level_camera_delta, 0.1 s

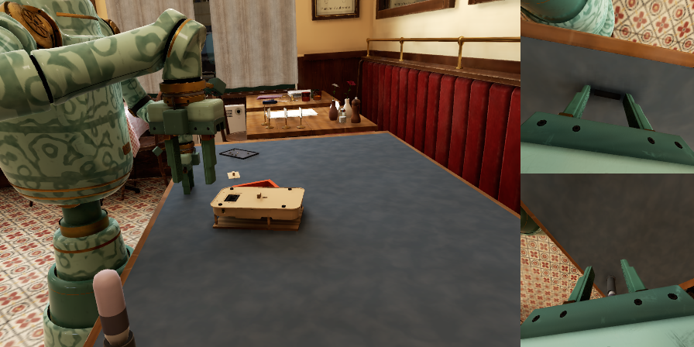R -122 205 632, 0 100 -1, 95 0 -30, 49. L -264 447 1261, 0 100 0, 3 0 100, 60. Base. Camera 465, -2 31 95, 100 6 0

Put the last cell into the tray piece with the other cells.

R500500500 L501498500 B500500500
